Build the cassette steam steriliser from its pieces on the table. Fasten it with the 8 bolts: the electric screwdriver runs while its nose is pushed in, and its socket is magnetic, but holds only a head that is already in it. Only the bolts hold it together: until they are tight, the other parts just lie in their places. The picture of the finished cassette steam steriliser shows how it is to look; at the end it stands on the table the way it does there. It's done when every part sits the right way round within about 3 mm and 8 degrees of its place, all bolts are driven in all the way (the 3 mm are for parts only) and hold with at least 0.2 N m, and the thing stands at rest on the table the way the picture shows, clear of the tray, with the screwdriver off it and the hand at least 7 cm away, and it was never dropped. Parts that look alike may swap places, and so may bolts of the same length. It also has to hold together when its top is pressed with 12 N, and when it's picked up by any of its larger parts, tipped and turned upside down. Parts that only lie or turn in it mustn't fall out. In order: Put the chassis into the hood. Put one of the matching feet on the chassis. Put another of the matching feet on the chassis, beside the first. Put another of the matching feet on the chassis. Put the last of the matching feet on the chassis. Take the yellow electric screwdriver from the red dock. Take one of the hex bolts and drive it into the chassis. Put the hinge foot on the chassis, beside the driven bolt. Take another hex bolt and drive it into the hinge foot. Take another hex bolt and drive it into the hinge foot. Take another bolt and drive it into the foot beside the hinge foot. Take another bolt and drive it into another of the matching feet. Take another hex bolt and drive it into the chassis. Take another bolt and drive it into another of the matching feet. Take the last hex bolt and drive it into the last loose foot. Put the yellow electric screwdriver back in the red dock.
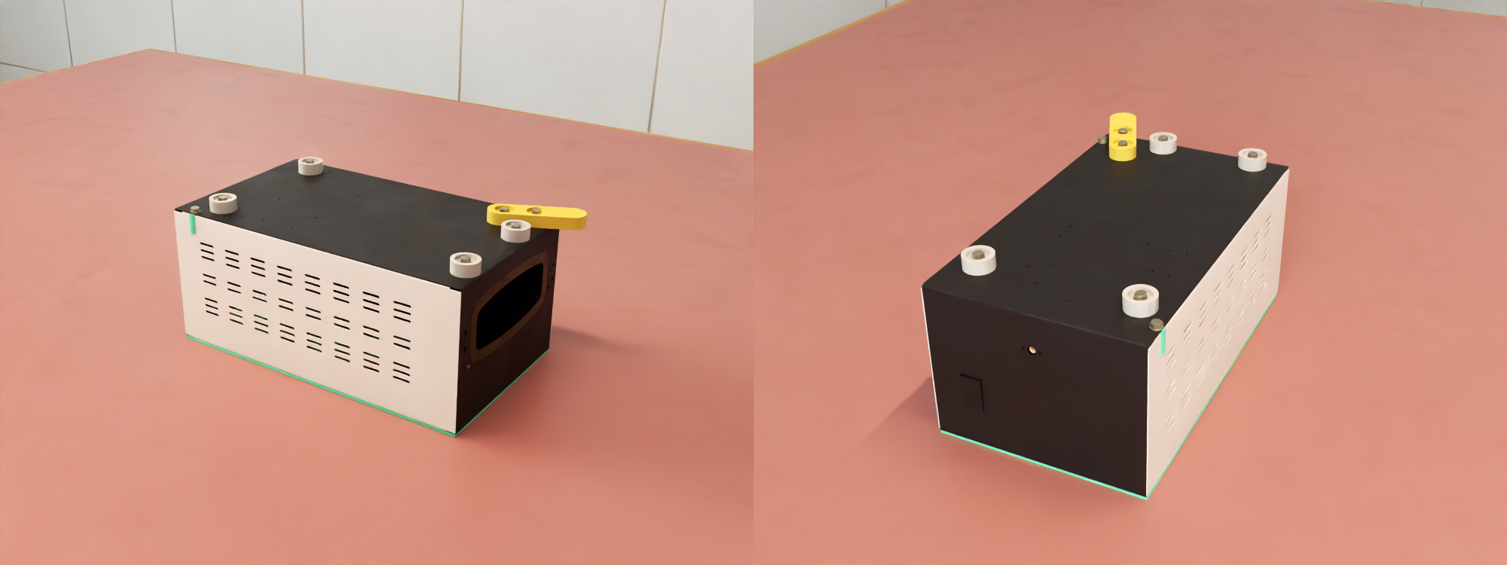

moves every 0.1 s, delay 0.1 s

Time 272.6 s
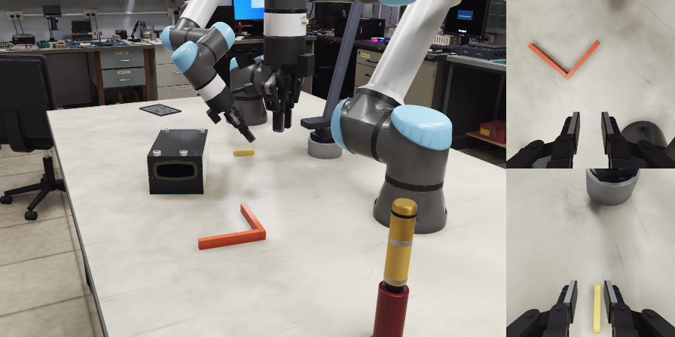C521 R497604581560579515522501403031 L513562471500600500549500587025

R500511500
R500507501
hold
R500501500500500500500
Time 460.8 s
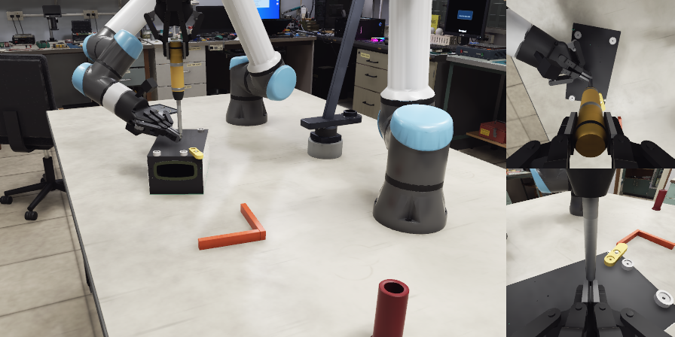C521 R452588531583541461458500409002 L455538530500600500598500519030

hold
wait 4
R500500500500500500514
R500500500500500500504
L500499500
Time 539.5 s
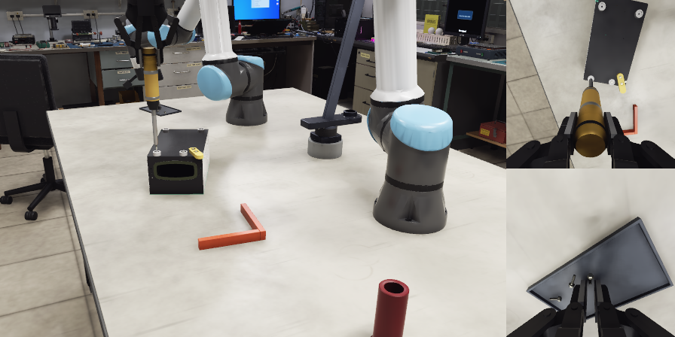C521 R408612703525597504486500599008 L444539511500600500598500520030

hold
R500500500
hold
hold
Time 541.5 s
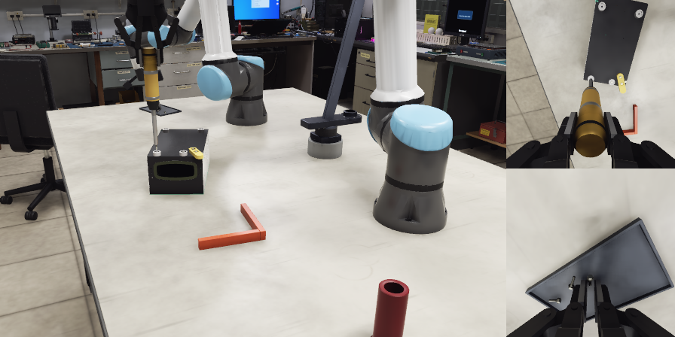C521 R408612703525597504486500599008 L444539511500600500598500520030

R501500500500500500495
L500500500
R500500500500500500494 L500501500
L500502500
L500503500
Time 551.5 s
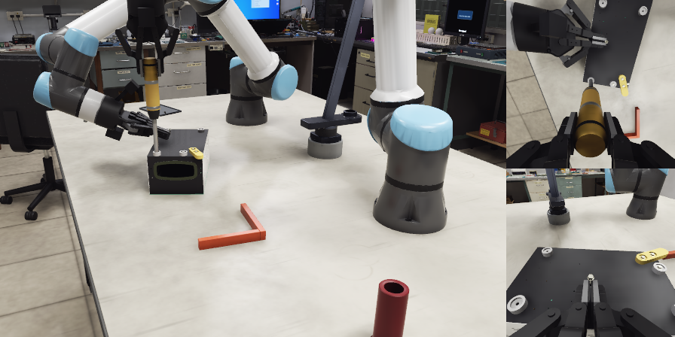C521 R445588536591540508509500400002 L444544512500600500598500520030

L500504500
hold
hold
hold
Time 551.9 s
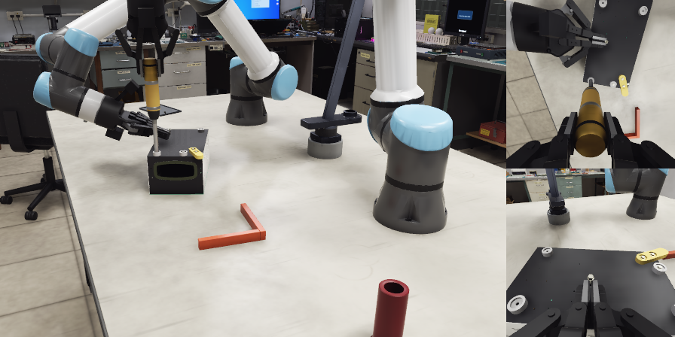C521 R445588536591540508509500400002 L444545512500600500598500520030

hold
hold
hold
hold
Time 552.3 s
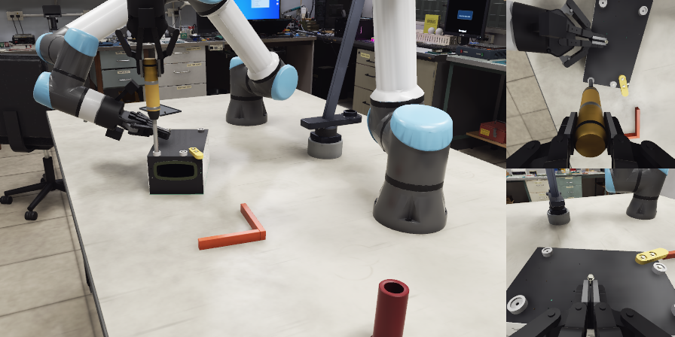C521 R445588536591540508509500400002 L444545512500600500598500520030

hold
hold
hold
hold
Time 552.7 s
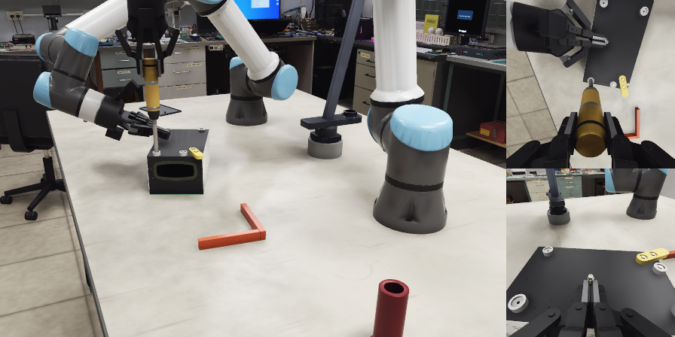C521 R445588536591540508509500400002 L444545512500600500598500520030

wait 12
R500501500
R500503500
R500504500 L500502500
R500503500 L500501500
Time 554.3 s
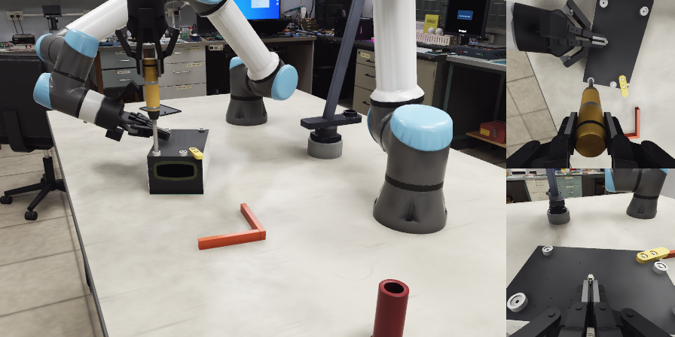C521 R445588536591540508509500400002 L444545512500600500598500520030

R500502500 L500497500
L500493500
L500487502
L501479505
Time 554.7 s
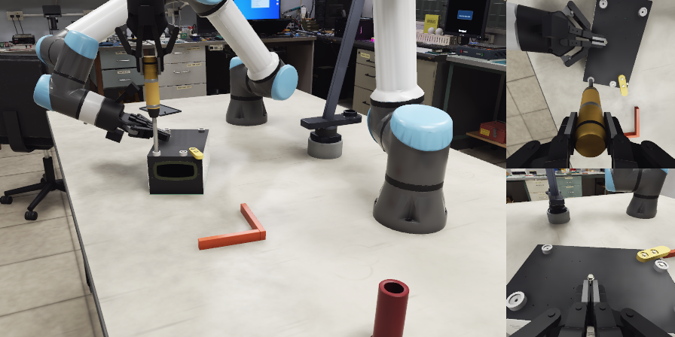C521 R445589536592540508509500400002 L444543512500600500598500520030

L502477512500501500500
L503478520
L505482530500502500500
R500499500 L506487537500503500500
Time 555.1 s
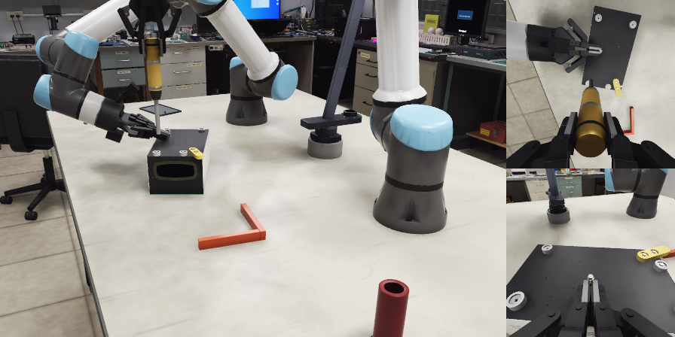C521 R445589536592539508509500400002 L445534518500600500598500518030

R500498500 L506494539500503500500
R500496500 L505500534500503500500
R500496500 L504504525
L502506515501501500500
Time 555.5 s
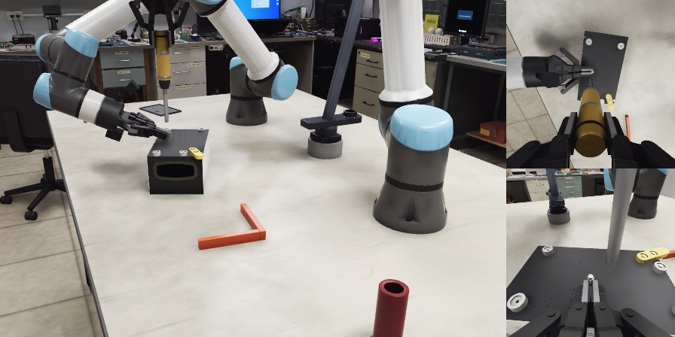C521 R445588536591540508509500400002 L448532534500600499599500514030

L501506508
L501505503
L500503500
hold
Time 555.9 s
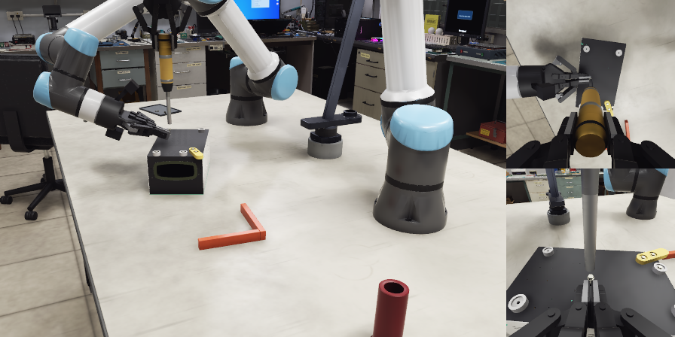C521 R444588536591540508509500400002 L448535537500600500599500513030

L500500500
hold
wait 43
L500501500
L499503500
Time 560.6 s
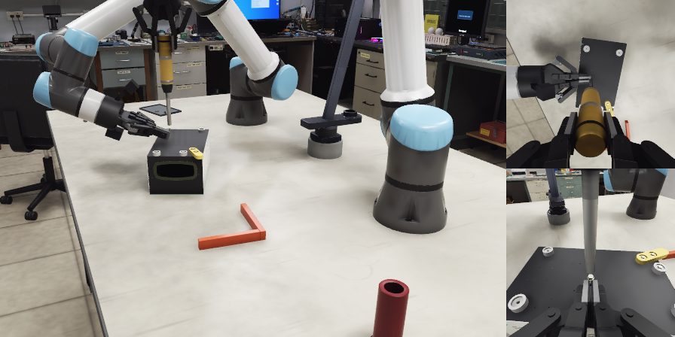C521 R444588536591540508509500400002 L448535537500600500599500513030

L499504500
L500504500500498500500
L500504500500494500500
L500502499500488500500
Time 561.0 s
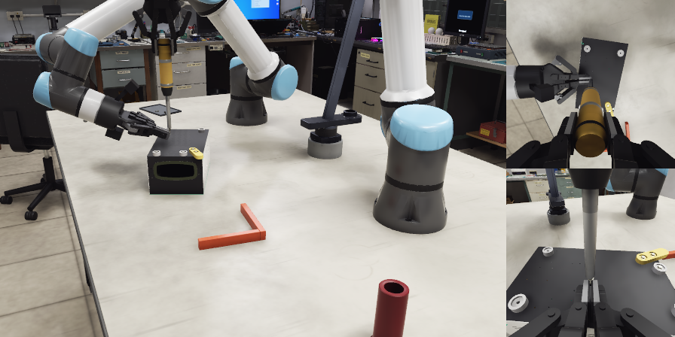C521 R444588536591540508509500400002 L448537537500600500599500516030

L500501499500481500500
R500499500 L501501500500476500500
L501501500500473500500
L500500500500472500500
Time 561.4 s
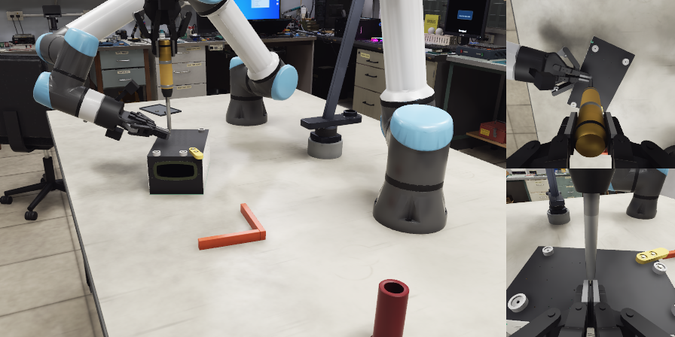C521 R444588536591540508509500400002 L448538536499600500589500545030

L500500500500472500500
L500500500500473500500
L500500500500473500500
L500500500500473500500
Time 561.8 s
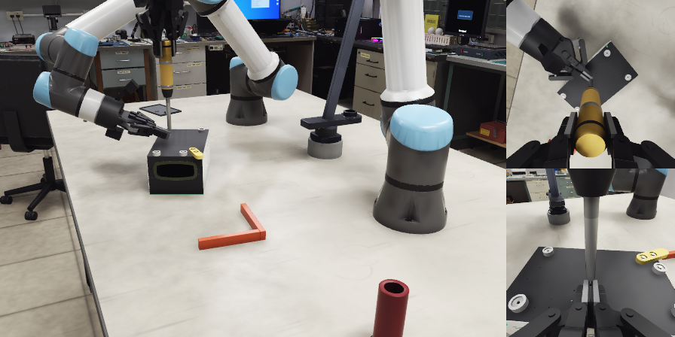C521 R444588536591540508509500400002 L448538536499600500567500574030

L500499500500472500500
L500499500500474500500
L500500500500479500500
L500500500500486500500
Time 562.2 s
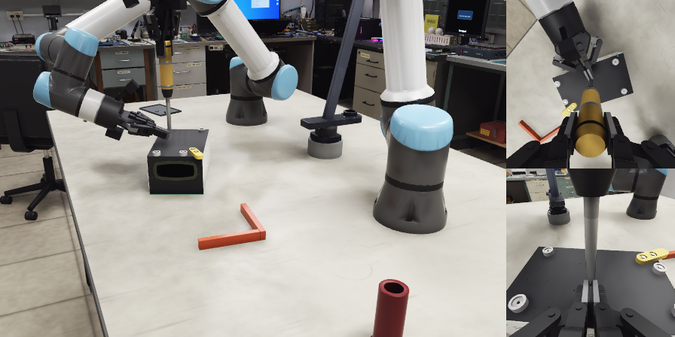C521 R444588536591540508509500400002 L448538536500600500528500596030

L500499500500493500500
L500499500500499500500
L500500500500504500500
L500500500500506500500
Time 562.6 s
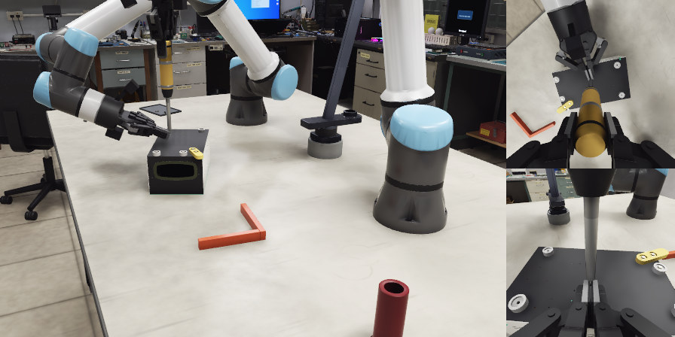C521 R445588536591540508509500400002 L448538536500600500521500598030

L500500500500504500500
hold
hold
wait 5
R500500500500500500514
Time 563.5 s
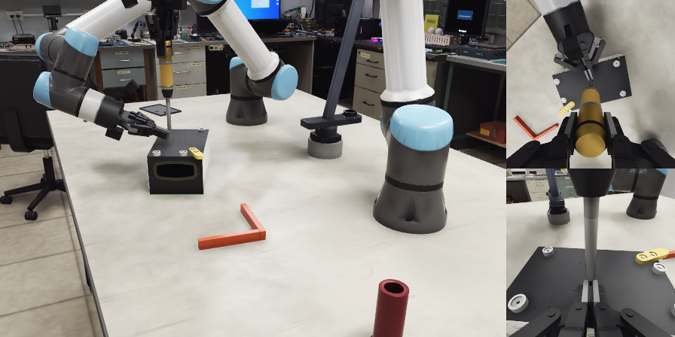C521 R445588536591540508509500400002 L448538536500600500525500597030

R500500500500500500504
L500499500
hold
hold
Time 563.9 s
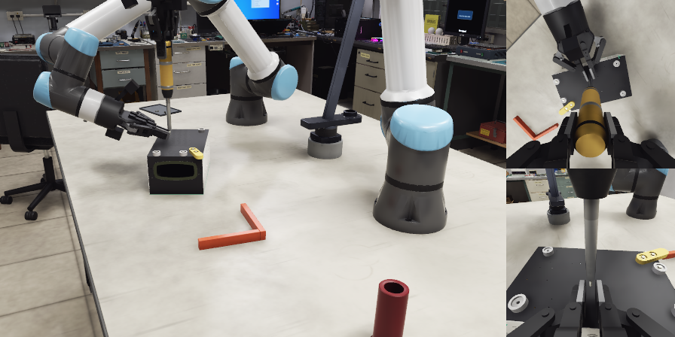C521 R445588536591540508509500400010 L448538536500600500525500597030

hold
hold
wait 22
R499499500 L500498500
R496498500 L500496500
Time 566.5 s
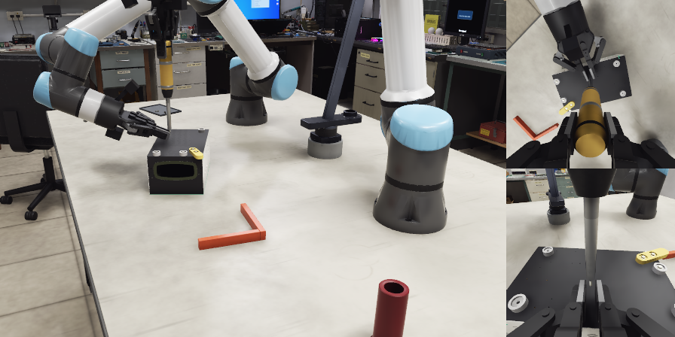C521 R445588536591540508509500400010 L448538536500600500525500597030

R493496500 L500493500
R489492499 L499490501
R484489501 L498487505
R480488506499498501500 L496484512
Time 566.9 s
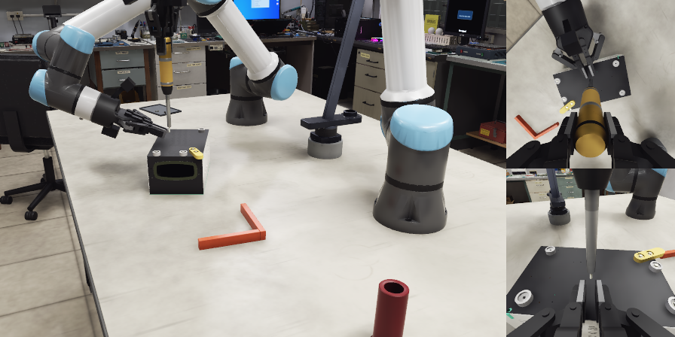C521 R441586536591540508509500400010 L448535537499600500525500597030

R478490514496496502503 L493485519
R476492522494494503500 L490489526
R476497531492492505495 L488497531
R477501540489490507500 L487505533
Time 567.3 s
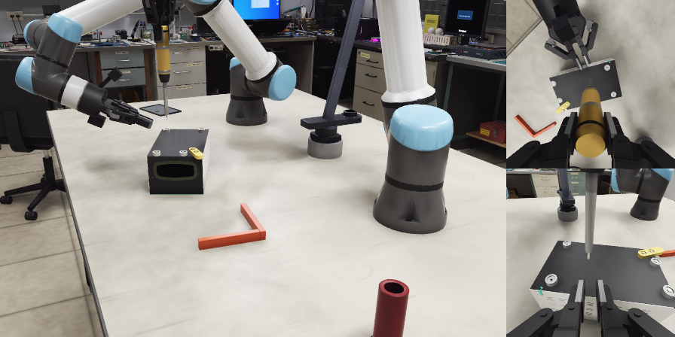C521 R433582540590542510513496401013 L446530543499600500525500597030

R479504546488488508500 L488513530
R480506549488487509500 L490518524
R481507550487487509500 L493518516
R482507551487487509500 L497515509
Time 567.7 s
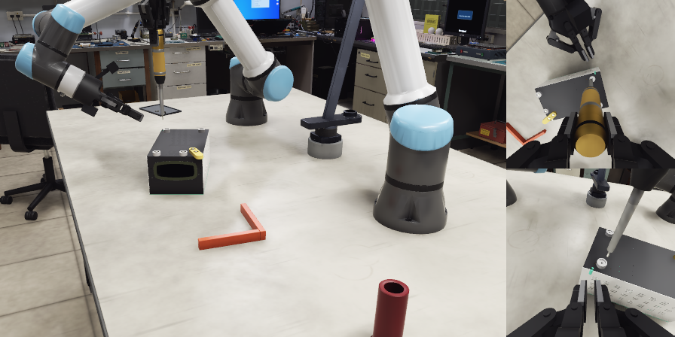C521 R424582558584552515528482406008 L440534556500600500525500597030

R483507551487487509500 L499511503
R485507551487487510500 L500507501
R486508552487487510500 L500503500
R488507552487486510500
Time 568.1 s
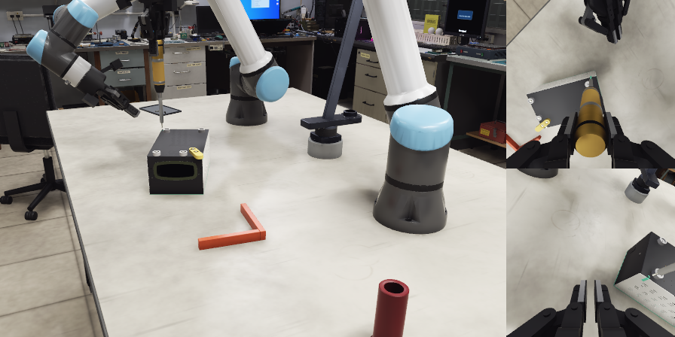C521 R415586583573567517549467420008 L439540559500600500525500597030

R490507552487486510500
R491507552487487510500
R492507554487487510500
R494506553487486510500
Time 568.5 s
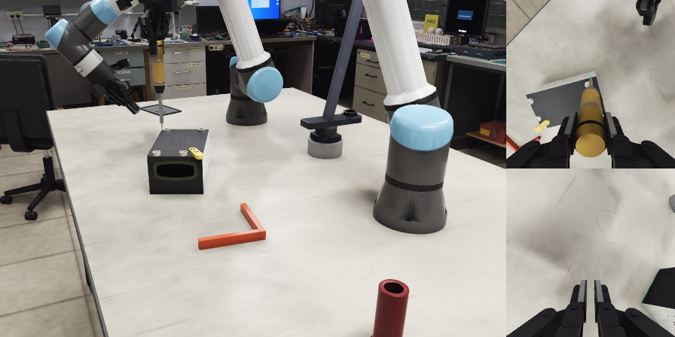C521 R410589605560578514568459438008 L439540559499600500525500597030

R496506552487486510500
R498507553487486510500
R499507553486486510500
R500507552486486510500
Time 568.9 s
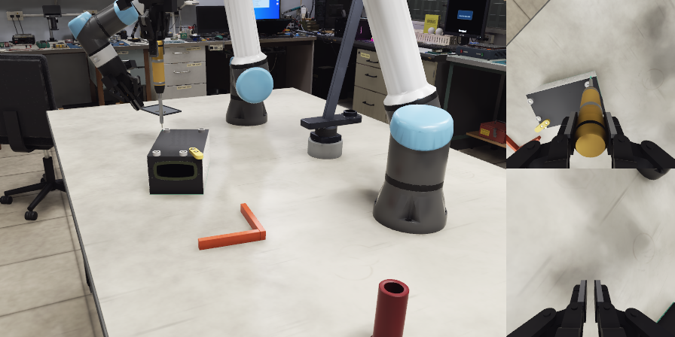C521 R409592628548588508583459462008 L439540559500600500525500597030

R501507553486486511500
R504507553486486511500
R506507552486486510500
R507508553486485510500
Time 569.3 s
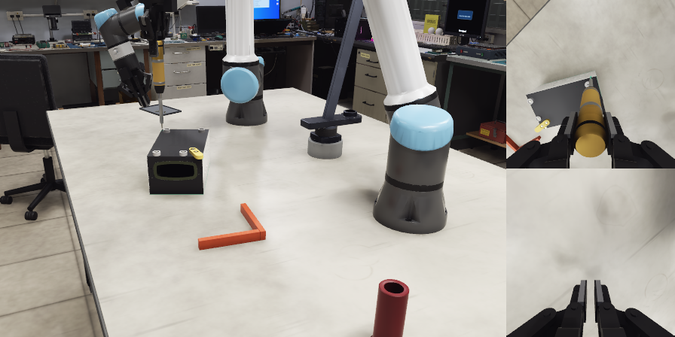C521 R409595650534594495593465488008 L439540559500600500525500597030

R508508551486485511500
R510508551485485511500
R510508548485485510500
R510509545487486509500
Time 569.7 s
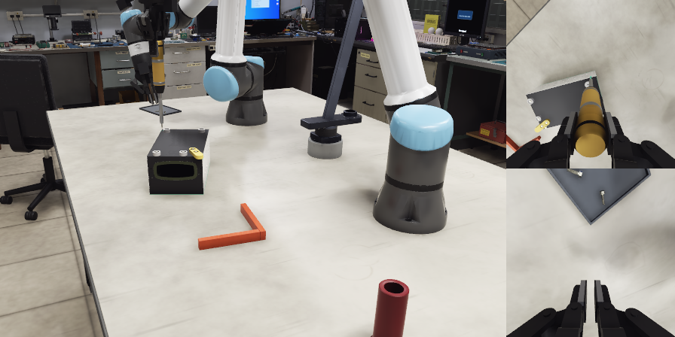C521 R413599673523595478597480516008 L439540559499600500525500597030

R509511537489488508500
R507514528491491506500
R505515518495494504500
R503515509498497502500
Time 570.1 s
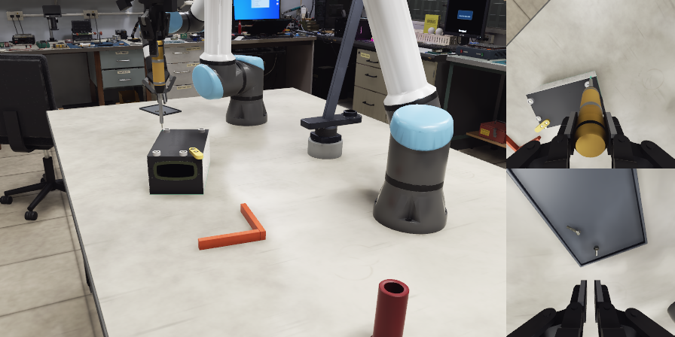C521 R416603689517592464594497535008 L439540559499600500525500597030

R501512503
R500509500
R500505500500500500500
hold
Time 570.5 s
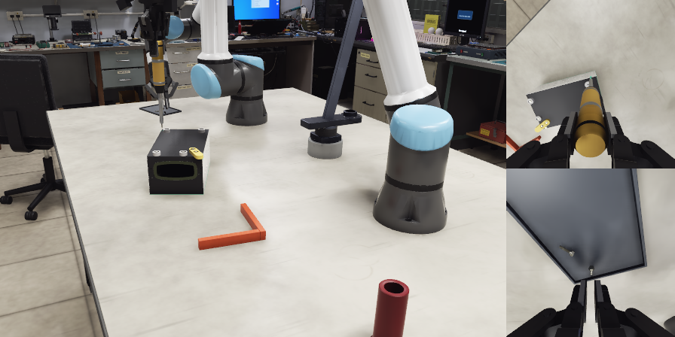C521 R417608691516591462593499537008 L439540559500600500525500597030

hold
hold
hold
hold
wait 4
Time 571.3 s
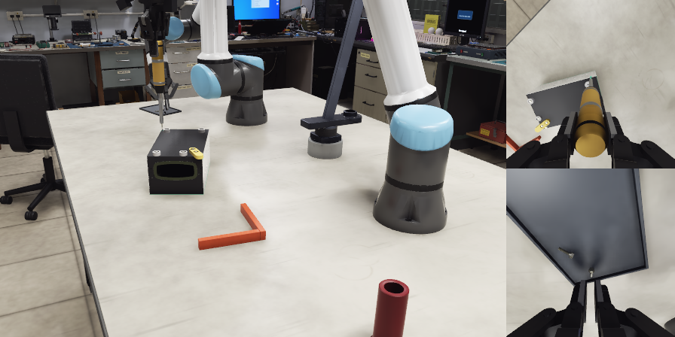C521 R417609691516591462593499537008 L439540559500600500525500597030

hold
hold
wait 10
R500502500
R500503500
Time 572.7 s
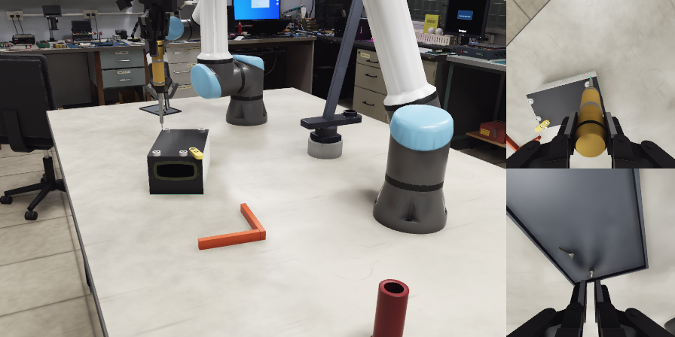C521 R417609691516591462593499537008 L439540559500600500525500597030

R500504500
R500505500
R500505500
R500503500
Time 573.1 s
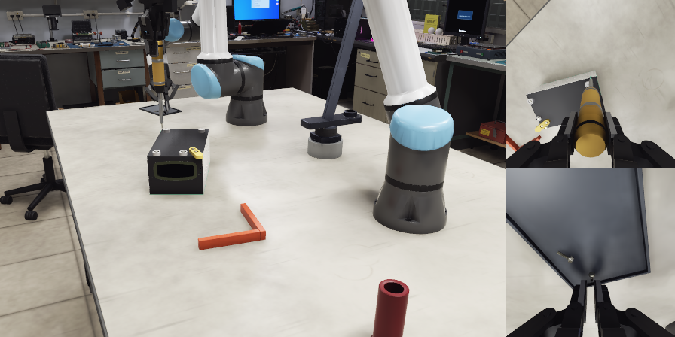C521 R417611691516591462593499537008 L439540559500600500525500597030

R500502500
R500503500
hold
R500500500
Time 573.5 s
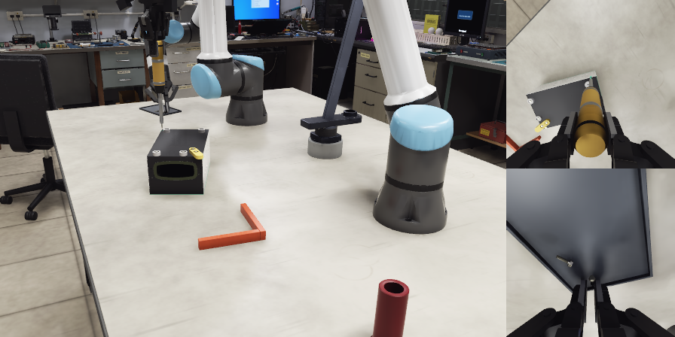C521 R417612691516591462593499537008 L439540559500600500525500597030

hold
hold
hold
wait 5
R501499499
